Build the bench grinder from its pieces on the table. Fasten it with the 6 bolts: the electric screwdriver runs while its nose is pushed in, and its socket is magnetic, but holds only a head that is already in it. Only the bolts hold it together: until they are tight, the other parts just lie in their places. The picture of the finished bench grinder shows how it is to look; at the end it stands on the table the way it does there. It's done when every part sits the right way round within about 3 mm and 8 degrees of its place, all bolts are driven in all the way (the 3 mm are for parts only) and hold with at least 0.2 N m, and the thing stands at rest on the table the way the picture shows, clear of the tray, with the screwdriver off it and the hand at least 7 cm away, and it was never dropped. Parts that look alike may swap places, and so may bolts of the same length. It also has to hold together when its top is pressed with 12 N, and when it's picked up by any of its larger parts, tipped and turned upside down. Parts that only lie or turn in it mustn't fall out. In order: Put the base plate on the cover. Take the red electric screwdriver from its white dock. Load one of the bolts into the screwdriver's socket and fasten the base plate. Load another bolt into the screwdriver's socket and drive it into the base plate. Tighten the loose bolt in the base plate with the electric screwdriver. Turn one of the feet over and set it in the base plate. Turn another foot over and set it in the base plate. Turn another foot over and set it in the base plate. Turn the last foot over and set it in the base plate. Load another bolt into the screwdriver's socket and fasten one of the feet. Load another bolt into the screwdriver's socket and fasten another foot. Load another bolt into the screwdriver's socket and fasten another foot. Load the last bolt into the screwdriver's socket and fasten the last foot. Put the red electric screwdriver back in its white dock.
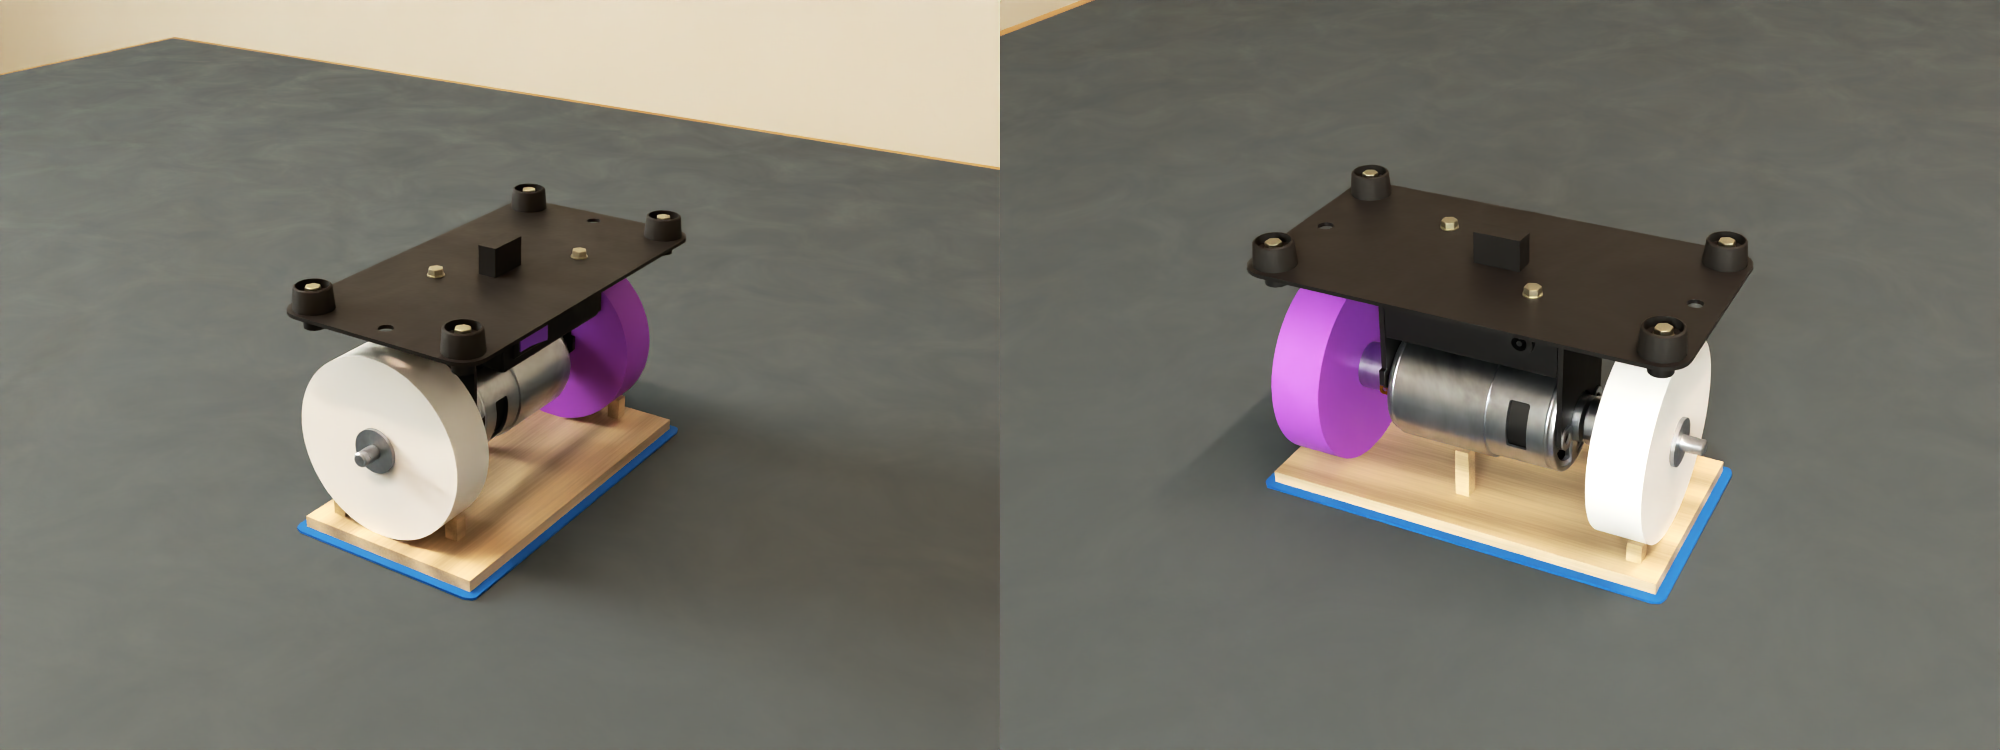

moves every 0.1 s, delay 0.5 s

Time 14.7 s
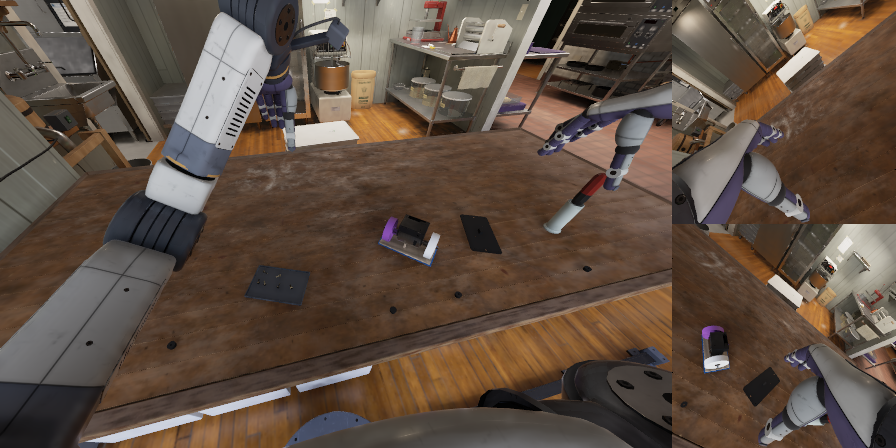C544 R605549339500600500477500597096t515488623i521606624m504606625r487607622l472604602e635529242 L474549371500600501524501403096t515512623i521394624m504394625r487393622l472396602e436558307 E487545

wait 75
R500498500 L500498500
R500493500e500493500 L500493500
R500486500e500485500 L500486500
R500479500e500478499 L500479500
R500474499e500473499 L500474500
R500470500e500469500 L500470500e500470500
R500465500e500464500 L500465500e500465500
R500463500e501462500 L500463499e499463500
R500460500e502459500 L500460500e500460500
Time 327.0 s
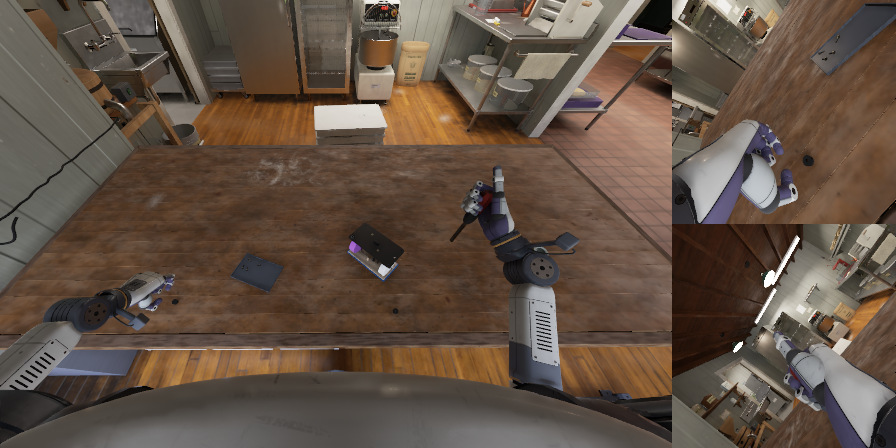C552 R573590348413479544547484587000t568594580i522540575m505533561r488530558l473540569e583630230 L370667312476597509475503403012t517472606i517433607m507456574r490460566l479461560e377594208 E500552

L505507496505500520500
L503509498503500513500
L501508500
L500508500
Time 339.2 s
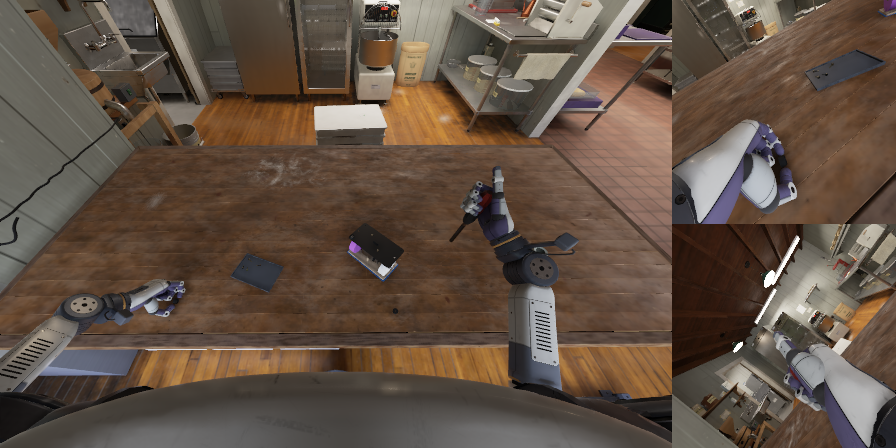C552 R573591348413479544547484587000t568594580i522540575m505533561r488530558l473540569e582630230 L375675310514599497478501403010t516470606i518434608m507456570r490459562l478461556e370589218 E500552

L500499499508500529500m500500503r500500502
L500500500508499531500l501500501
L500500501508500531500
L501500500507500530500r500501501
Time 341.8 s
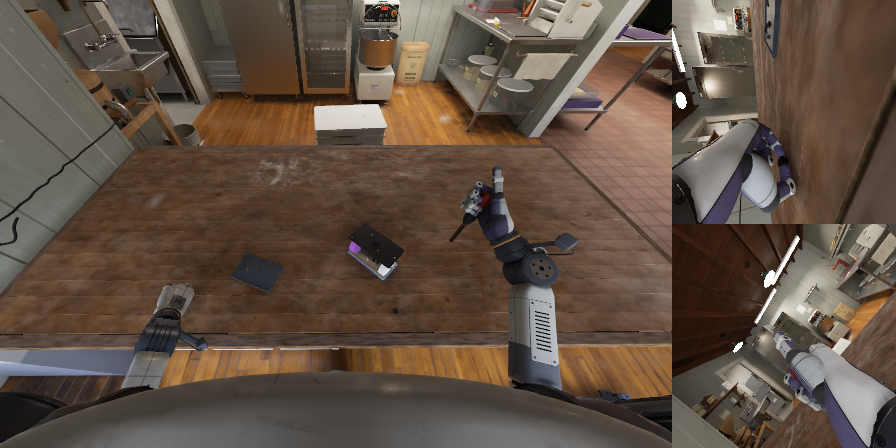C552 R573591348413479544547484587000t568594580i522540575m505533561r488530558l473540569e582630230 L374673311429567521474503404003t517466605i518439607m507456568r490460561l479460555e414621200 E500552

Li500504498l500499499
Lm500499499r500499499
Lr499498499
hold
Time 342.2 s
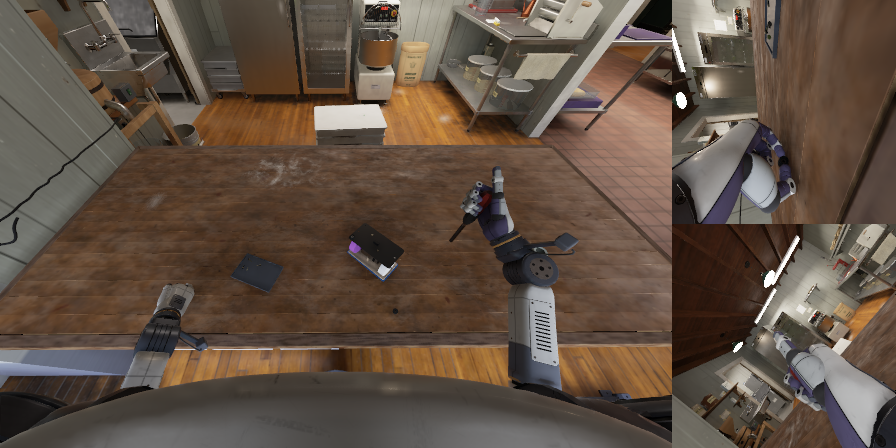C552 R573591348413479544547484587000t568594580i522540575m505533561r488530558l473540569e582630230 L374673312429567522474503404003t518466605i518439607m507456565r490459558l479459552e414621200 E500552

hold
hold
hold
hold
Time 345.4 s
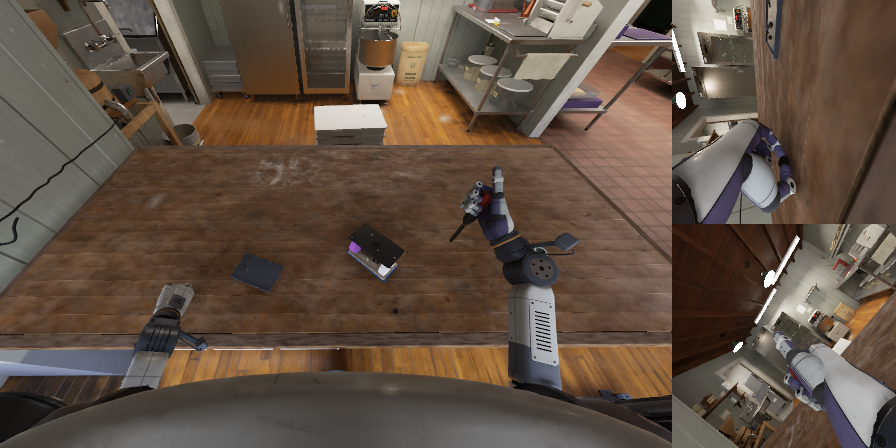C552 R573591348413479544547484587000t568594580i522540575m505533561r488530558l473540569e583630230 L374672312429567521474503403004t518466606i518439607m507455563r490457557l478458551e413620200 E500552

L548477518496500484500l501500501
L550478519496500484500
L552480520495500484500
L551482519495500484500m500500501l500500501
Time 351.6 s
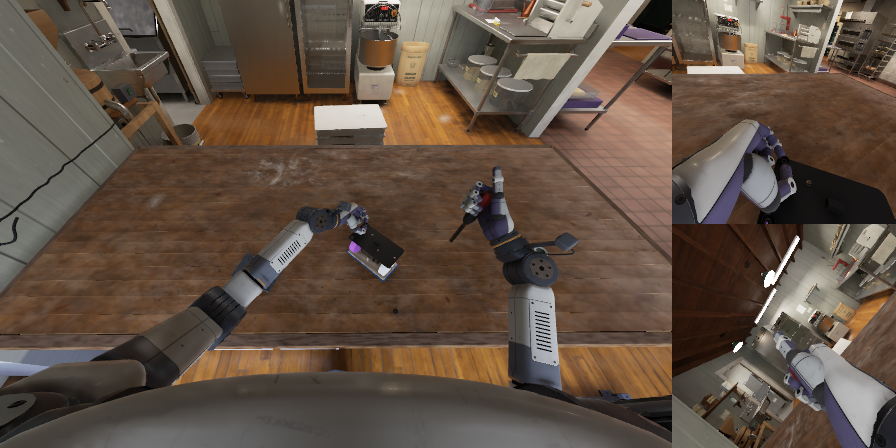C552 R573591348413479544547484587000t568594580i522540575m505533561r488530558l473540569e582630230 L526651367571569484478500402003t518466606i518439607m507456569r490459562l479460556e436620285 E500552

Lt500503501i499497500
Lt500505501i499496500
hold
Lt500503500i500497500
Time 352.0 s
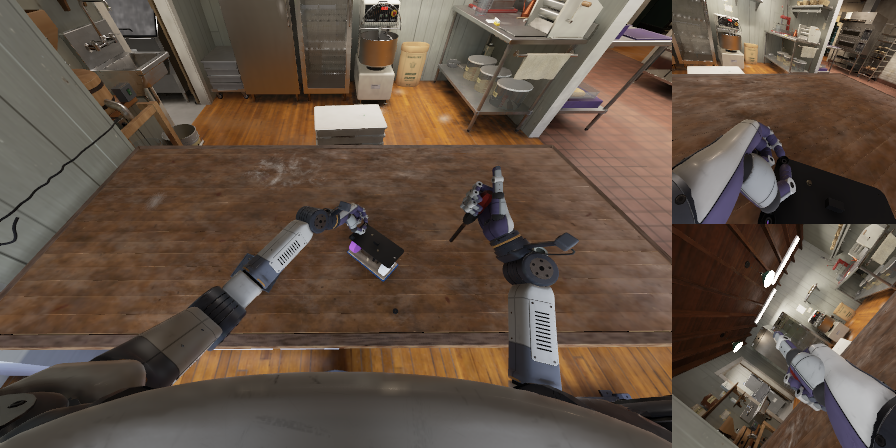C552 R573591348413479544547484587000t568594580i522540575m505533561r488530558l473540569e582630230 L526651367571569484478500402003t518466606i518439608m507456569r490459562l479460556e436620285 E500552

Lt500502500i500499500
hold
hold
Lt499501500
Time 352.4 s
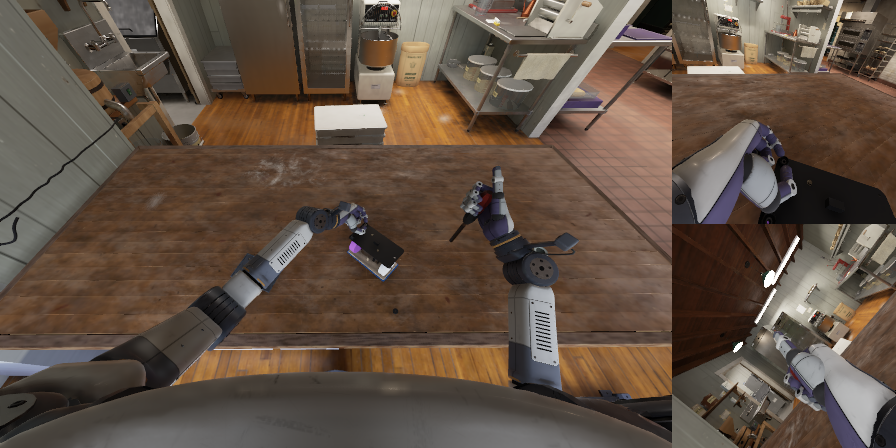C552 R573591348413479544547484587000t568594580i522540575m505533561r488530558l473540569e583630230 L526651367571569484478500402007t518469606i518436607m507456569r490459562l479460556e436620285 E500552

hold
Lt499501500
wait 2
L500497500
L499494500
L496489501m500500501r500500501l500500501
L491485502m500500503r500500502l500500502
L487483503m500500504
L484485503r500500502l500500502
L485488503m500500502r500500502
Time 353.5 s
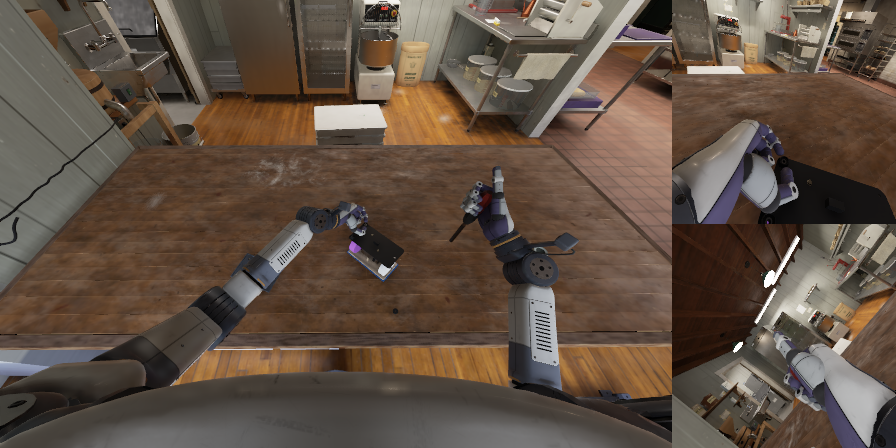C552 R573591348413479544547484587000t568594580i522540575m505533561r488530558l473540569e583630230 L526651367571569484478500402010t518471606i518435608m507456569r490459562l479460556e436620285 E500552

L489492502r500500502
Lm499500501l501501501
L498499500
Ll500501501
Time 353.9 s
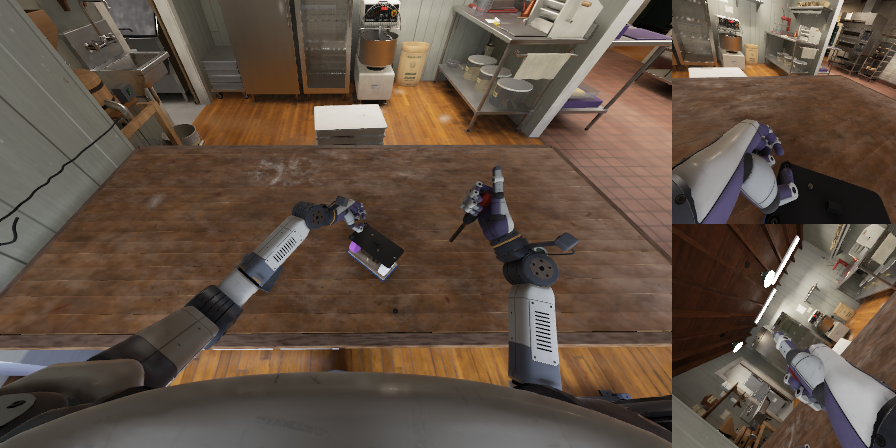C552 R573591348413479544547484587000t568594580i522540575m505533561r488530558l473540569e582630230 L523646367571569484478500402011t518471606i518435608m507456571r490459563l478460557e434619285 E500552

Lm500500501
hold
hold
hold
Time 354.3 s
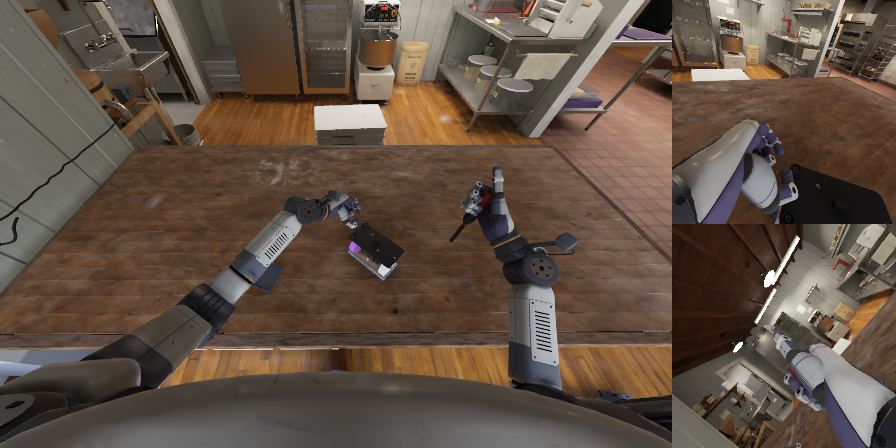C552 R573591348413479544547484587000t568594580i522540575m505533561r488530558l473540569e583630230 L518642368571569484478500402011t518471606i518435608m506456574r490459565l479461559e430619286 E500552

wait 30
L500499500
L500497500
L500495500
L500494500
L499495500
L500496500
hold
hold
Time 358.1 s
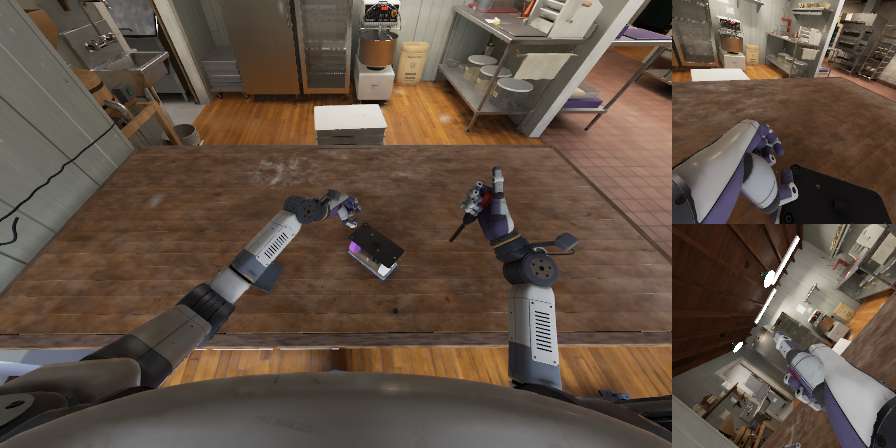C552 R573591348413479544547484587000t568594580i522540575m505533561r488530558l473540569e583630230 L518642368571569484478500402011t518471606i518435608m506457574r490459566l478461559e430619286 E500552

L500500499
hold
B500499500
B500493500
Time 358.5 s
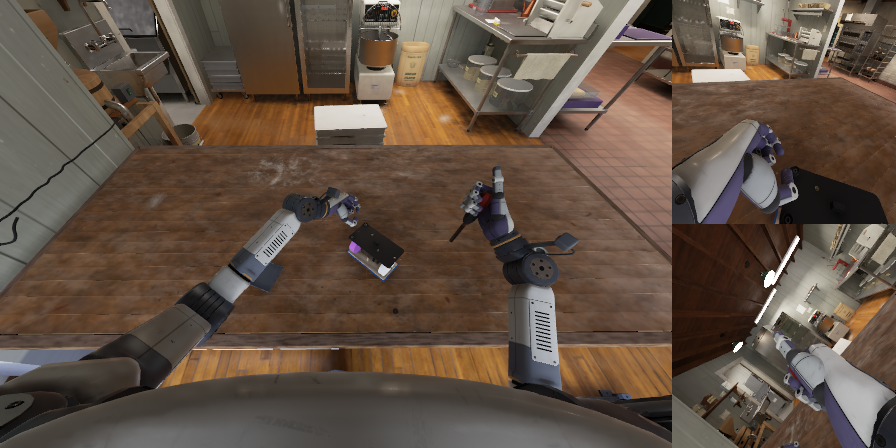C552 R573591348413479544547484587000t568594580i522540575m505533561r488530558l473540569e583630230 L518640368571569484478500402011t518471606i518435608m506457574r490459566l478461559e430618286 E500552

B500485500
B500475500
B500465500
B500456500
B500449500
B500442500
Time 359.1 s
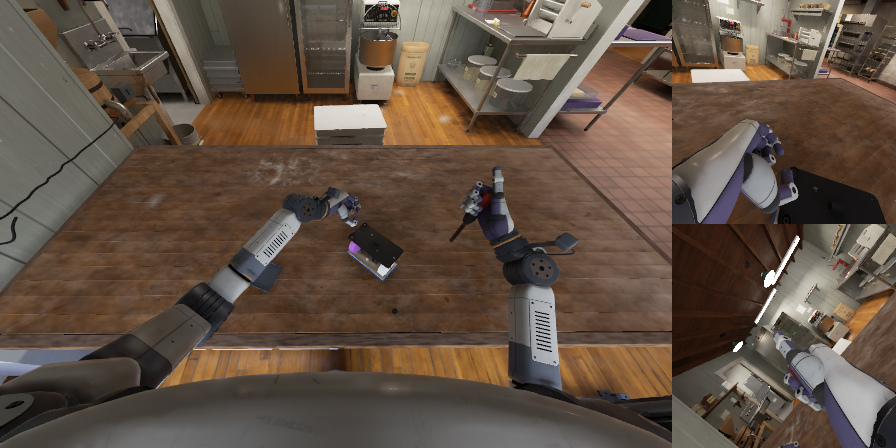C552 R573590348413479544547484587000t568594580i522540575m505533561r488530558l473540569e584630230 L519640368571568484478500402011t518471606i518435608m506457574r490459566l478461559e431618286 E500552

B500436500
B500433500
B501429500
L500500500 B501427500
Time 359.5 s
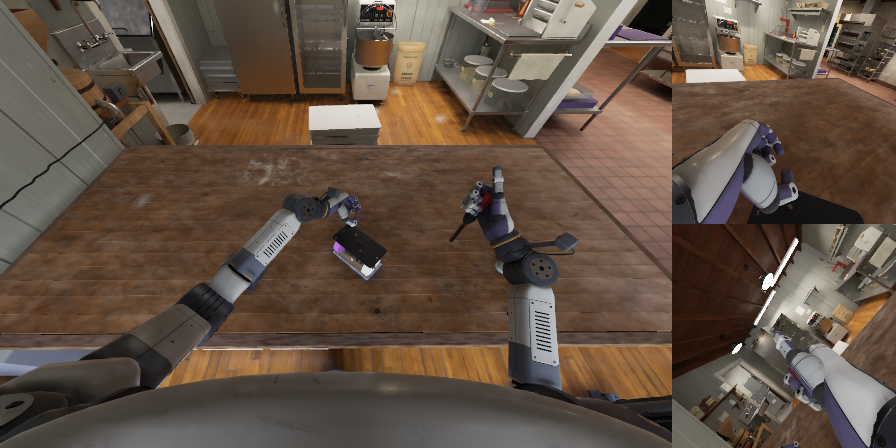C552 R573591348413479544547484587000t568594580i522540575m505533561r488530558l473540569e583630230 L518640368571569484478500402011t518471606i518435608m506457574r490459566l478461559e430618286 E500552

B500427500
B500427500
B500428500
B500430500
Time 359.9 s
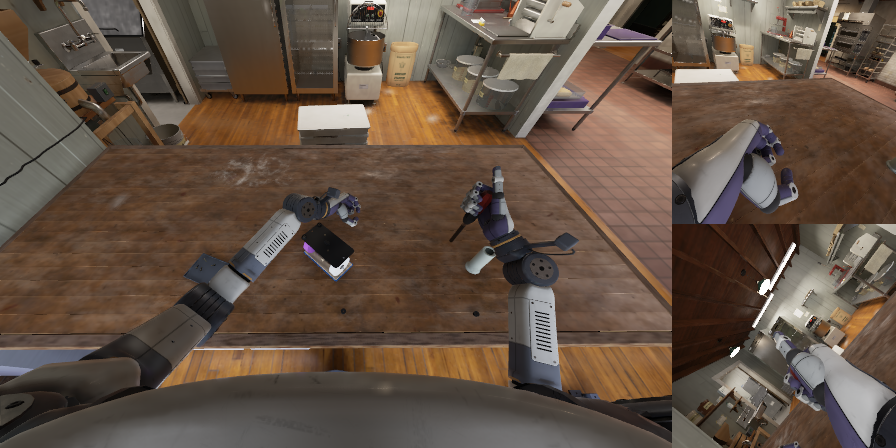C552 R573591348413479544547484587000t568594580i522540575m505533561r488530558l473540569e583630230 L518640368571569484478500402011t518471606i518435608m506457574r490459566l478461559e430618286 E500552

B500436500
B500441500
B500446500
B501454500
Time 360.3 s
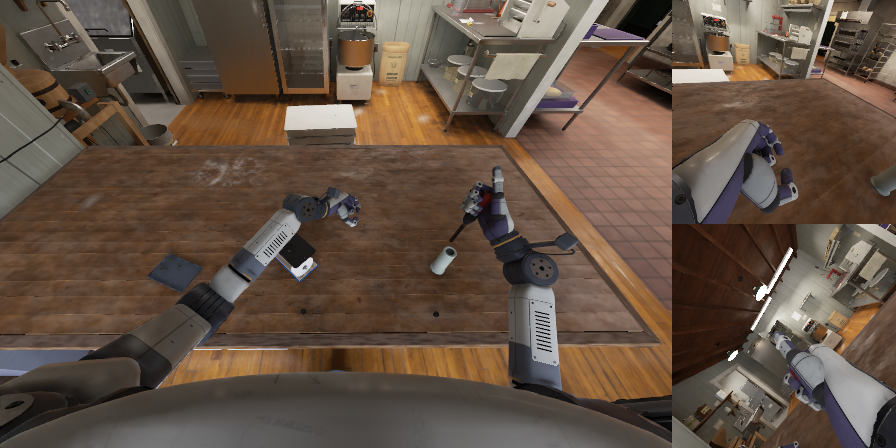C552 R573591348413479544547484587000t568594580i522540575m505533561r488530558l473540569e583630230 L518640368571569484478500402011t518471606i518435608m506457574r490459566l478461559e430618286 E500552

B500462499
B500471499
B500480500
B500489501
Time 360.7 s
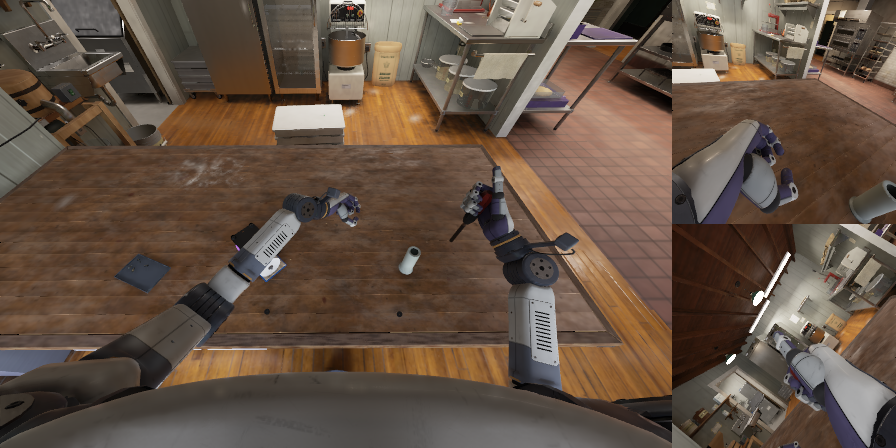C552 R573591348413479544547484587000t568594580i522540575m505533561r488530558l473540569e582630230 L518640368571569484478500402011t518471606i518435608m506457574r490459566l478461559e429618286 E500552

hold
hold
hold
hold
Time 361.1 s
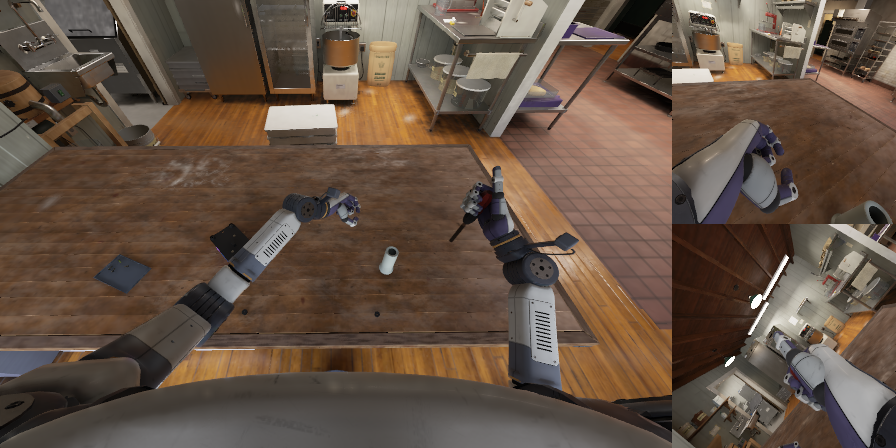C552 R572591348413479544547484587000t568594580i522540575m505533561r488530558l473540569e582630230 L518640368571569484478500402011t518471606i518435608m506457574r490459566l478461559e429618286 E500552

hold
hold
hold
hold
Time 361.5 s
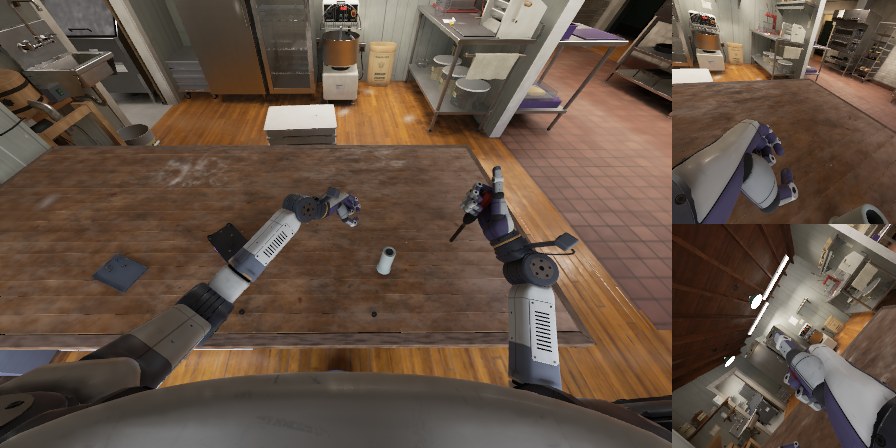C552 R573591348413479544547484587000t568594580i522540575m505533561r488530558l473540569e583630230 L518640368571569484478500402011t518471606i518435608m506457574r490459566l478461559e430618286 E500552

hold
hold
hold
hold
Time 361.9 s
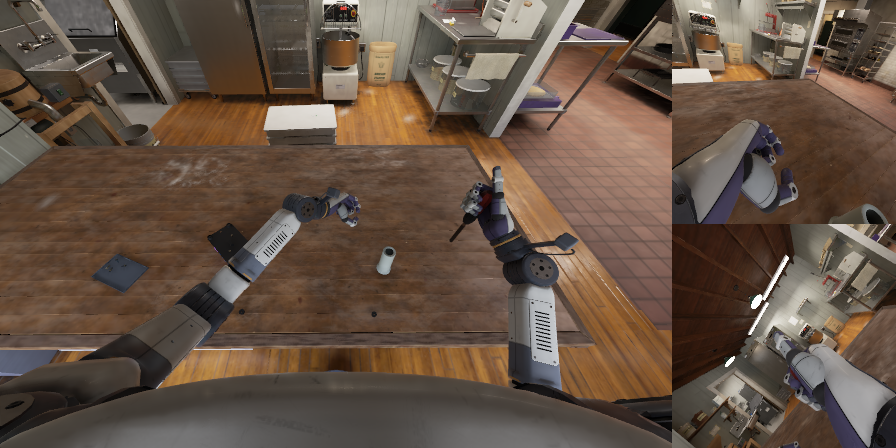C552 R573591348413479544547484587000t568594580i522540575m505533561r488530558l473540569e582630230 L518640368571569484478500402011t518471606i518435608m506457574r490459566l478461559e430618286 E500552

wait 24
L498500499
L493499496500501501500
L485498491501501502500i500499500
L473498483501502504500
L463498475502503506500
L457497470502503507500
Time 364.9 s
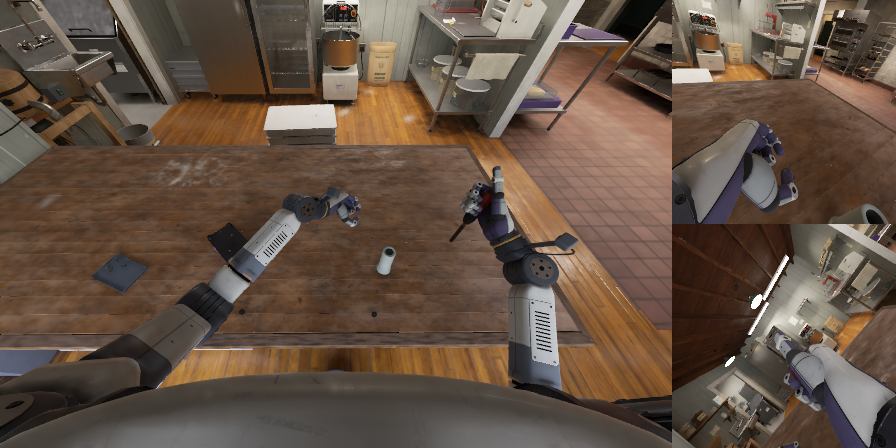C552 R573591348413479544547484587000t568594580i522540575m505533561r488530558l473540569e582630230 L518640368571569484478500402011t518471606i518435608m506457574r490459566l478461559e430618286 E500552

L456497468502504507500t500501500
L454499469502504507500
L453501470502504508500
L454503470502504508500
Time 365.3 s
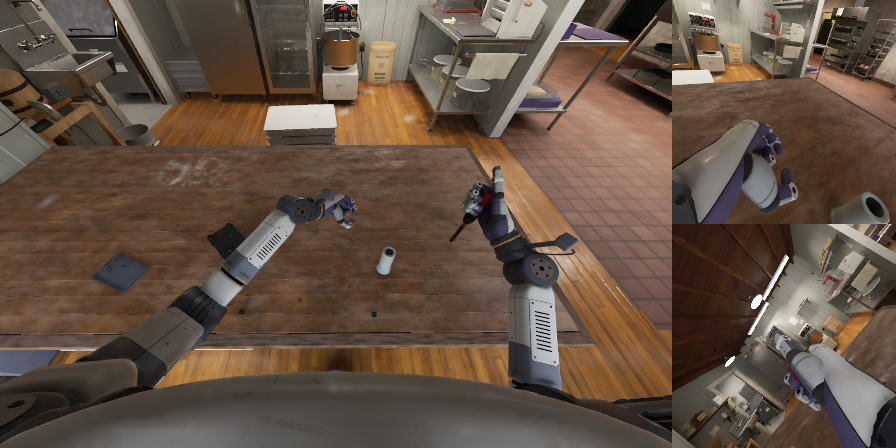C552 R573591348413479544547484587000t568594580i522540575m505533561r488530558l473540569e582630230 L511640364568572484477500403011t518471606i518434608m506456574r490459566l478461559e421619281 E500552

L453504468502504508500
L454507467502504507500
L453509467503504507500
L454510469503504507500
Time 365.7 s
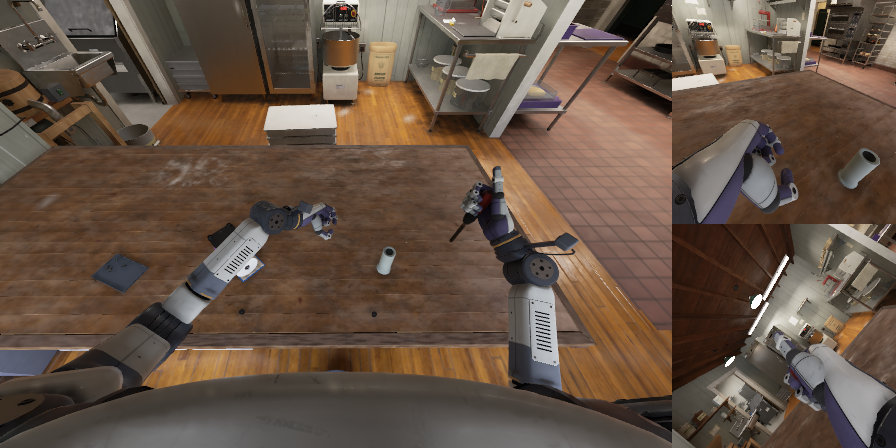C552 R573591348413479544547484587000t568594580i522540575m505533561r488530558l473540569e582630230 L494639352560578484472501404012t518472606i518434608m506456575r490459566l478461559e405617272 E500552

L453511470503504507500
L454511471502504507500
Rm500502496 L454512471502504507500
L455511471503504507500
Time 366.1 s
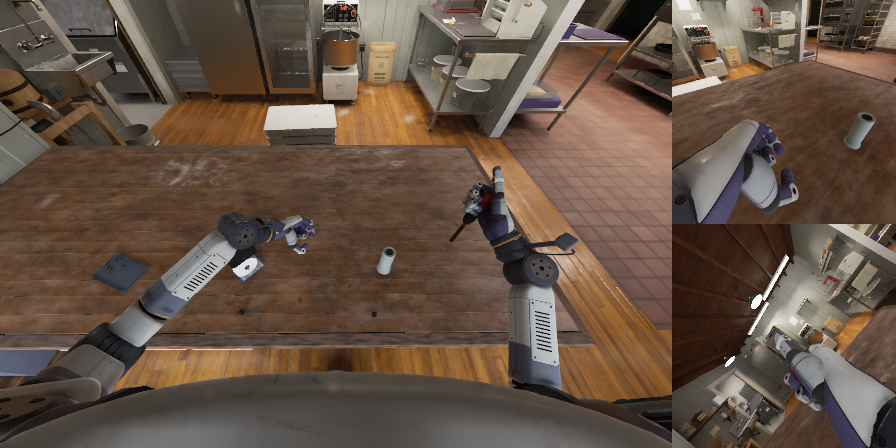C552 R573591348413479544547484587000t568594580i522540575m505533561r488530558l473540569e582630230 L478641341552584484468501405012t518472606i518434608m506456575r490459566l478461559e393613263 E500552

L455511469503504507500
L456510469503504507500
L455512470503504507500
L456518471503504506500
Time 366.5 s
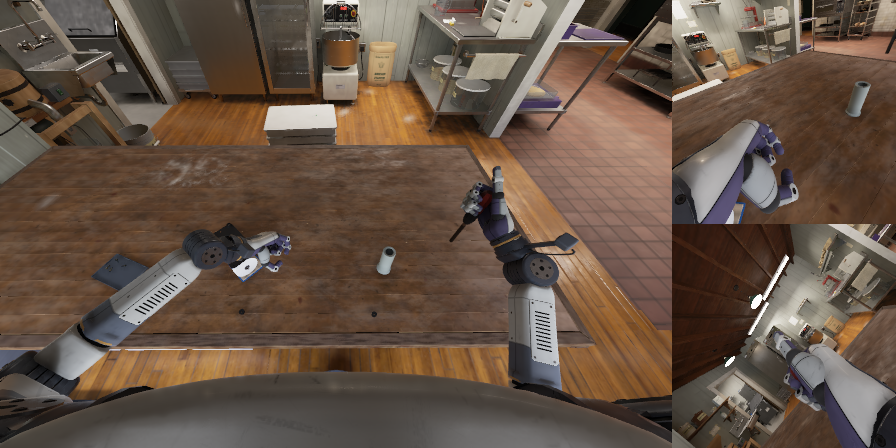C552 R573591348413479544547484587000t568594580i522540575m505533561r488530558l473540569e583630230 L460645330543589485463502407012t518472606i518434608m506456575r490459566l478461559e378603250 E500552

L459524473503503506500
L467531478502502505500
L474535482502502504500
L482530488
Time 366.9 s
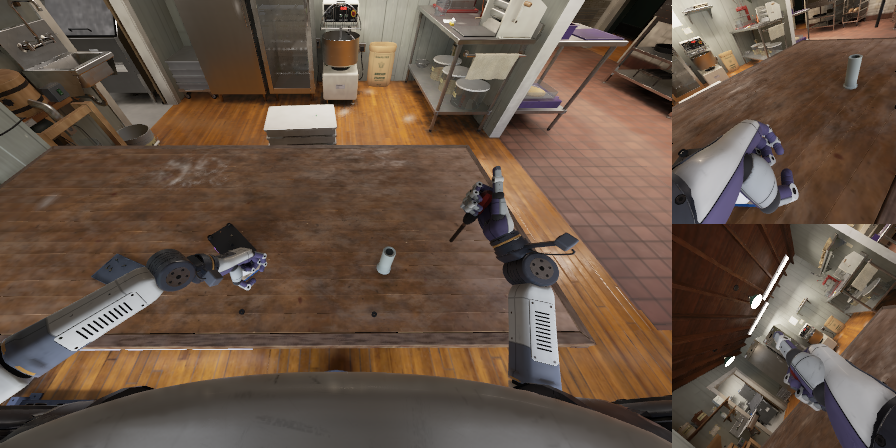C552 R573591348413479544547484587000t568594580i522540575m505533561r488530558l473540569e583630230 L442649318534593487458502409012t518472606i518434608m506456575r490459566l478461559e366587240 E500552

L488521492501501502500
L495511497
hold
hold
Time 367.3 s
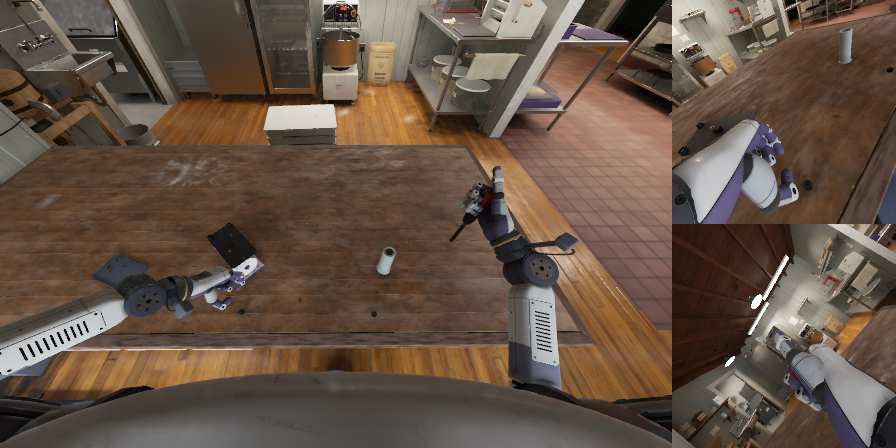C552 R573591348413479544547484587000t568594580i522540575m505533561r488530558l473540569e582630230 L425660307525596489454502411012t518472606i518434608m506456575r490459566l478461559e360570236 E500552

hold
hold
hold
hold
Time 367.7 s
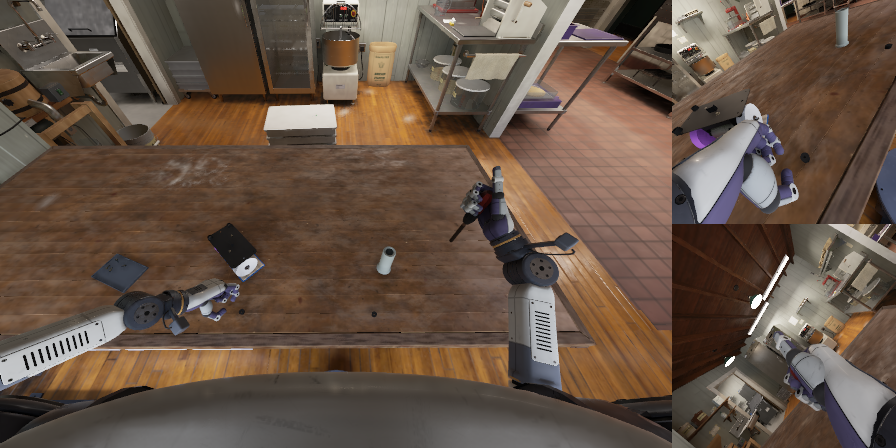C552 R573591348413479544547484587000t568594580i522540575m505533561r488530558l473540569e583630230 L421667305523597490453502412012t518472606i518434608m506456575r490459566l478461559e361572235 E500552

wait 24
L500500499501500501500
L501499498502500504500
L503499498505501508500
L506499498507501513500e508522476
L506500498509500516500
L505501498511499520500
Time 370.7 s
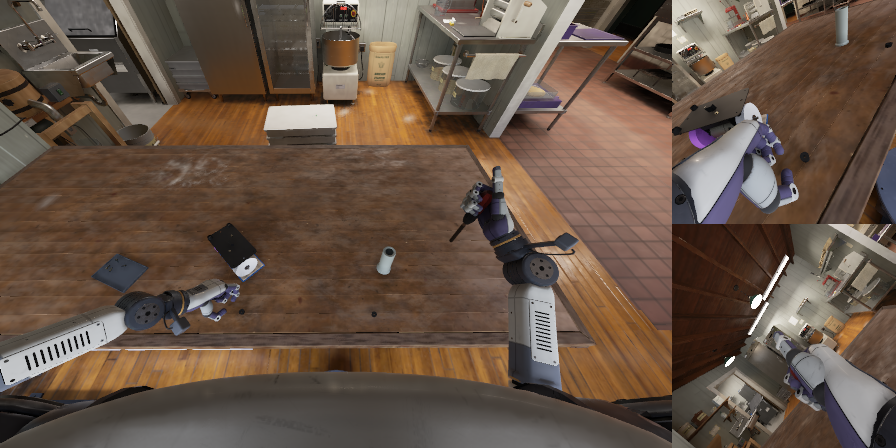C552 R573591348413479544547484587000t568594580i522540575m505533561r488530558l473540569e582630230 L421667305523597490453502412012t518472606i518434608m506456575r490459566l478461559e361572235 E500552

L506501498514500524500
L507501498516500527500
L507501497516500528500
L508501497516500528500
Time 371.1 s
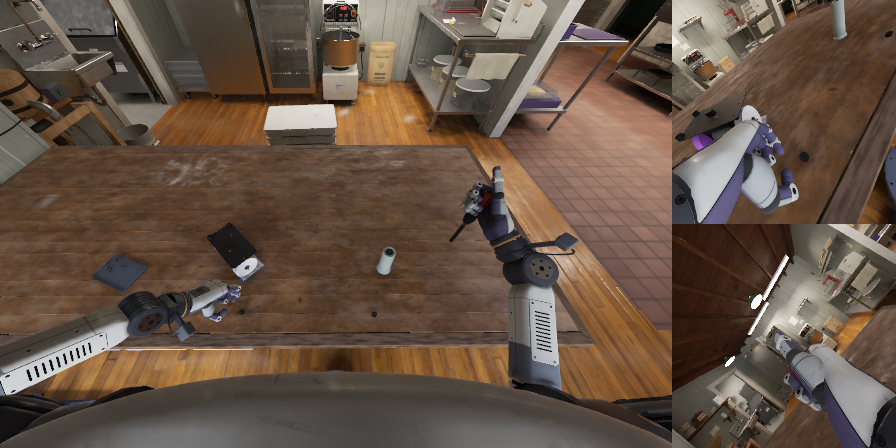C552 R573591348413479544547484587000t568594580i522540575m505533561r488530558l473540569e583630230 L422667304514599495452502413012t518472606i518434608m506456575r490459566l478461559e362575231 E500552

L508502497516500528500
L508503498516500527500
L507504498515500526500
L506505499513501522500
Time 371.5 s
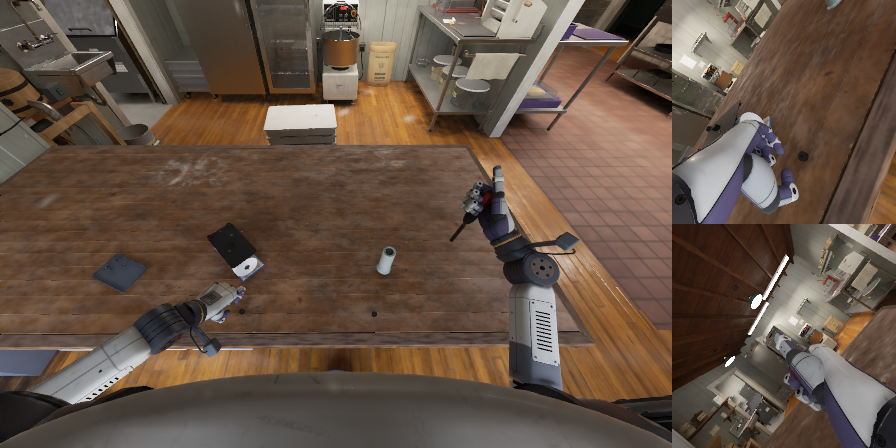C552 R573590348413479544547484587000t568594580i522540575m505533561r488530558l473540569e583630230 L423667304485598512452503413012t518472606i518434608m506456575r490459566l478461559e373593215 E500552

L504507499509501516500
L502508500505500510500
L500508500
L500505500
